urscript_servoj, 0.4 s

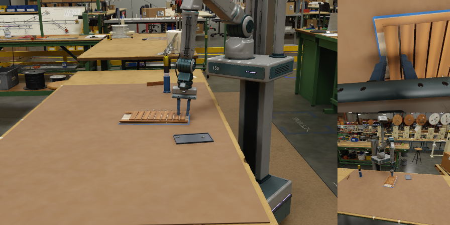R joints 3 53 -2 121 -25 3 -16, 464 -51 31, 4 -6 -100, 59 -81 7, 30. Torso joints 611. Base. Camera 1824 1027 547, -73 -62 -28, -65 76 -2
servoj([0.0606, 0.9277, -0.0384, 2.1204, -0.4284, 0.0580, -0.2880])
rq_move(185)
set_torso([0.611])
set_base([0.000, 0.000, 0.0000])

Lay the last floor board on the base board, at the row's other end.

servoj([0.1646, 0.8112, 0.0017, 2.1724, -0.4459, 0.1259, -0.3278])
set_base([0.000, 0.000, -0.0002])
